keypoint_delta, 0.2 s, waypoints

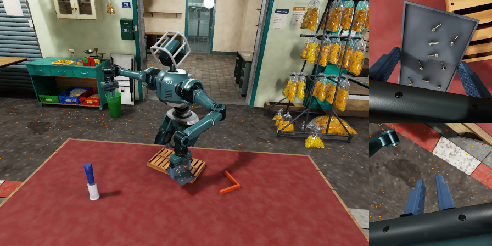R -509 591 1476, 0 100 0, -78 0 -63, 20. L 3 770 902, 0 100 0, 78 0 62, 96. Base. Camera 1625, 1 47 88, 100 -3 0

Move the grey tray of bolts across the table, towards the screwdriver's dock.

R501500501499499500499499500 L501496501491501493507501505 B510489502
